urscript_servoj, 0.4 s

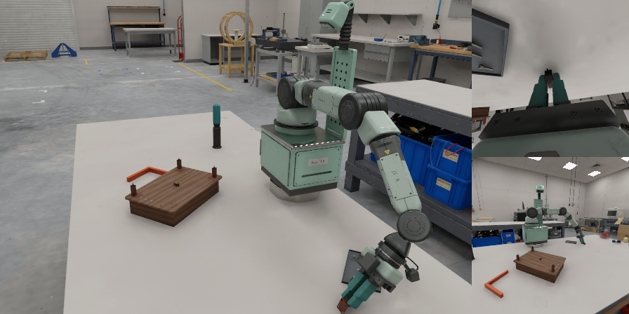R joints -88 81 -3 55 -46 56 123, 171 578 23, 63 -5 -78, 7 100 0, 15. Camera 673 1123 659, -33 -87 -37, -94 35 1
servoj([-1.5420, 1.4059, -0.0448, 0.9676, -0.8048, 0.9751, 2.1405])
rq_move(215)

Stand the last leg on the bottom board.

servoj([-1.5508, 1.4059, -0.0635, 0.9681, -0.7837, 0.9679, 2.1326])
rq_move(255)
